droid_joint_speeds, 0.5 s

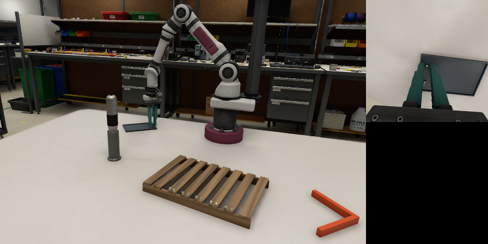R joints 89 37 120 -7 27 45, 7 -340 24, 0 0 -100, 64 -77 0, 12. Camera 1126 136 428, -91 -27 -31, -29 96 3

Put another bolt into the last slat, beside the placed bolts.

[-0.01, 0.03, -0.01, 0.01, -0.02, 0.02, 0.85]
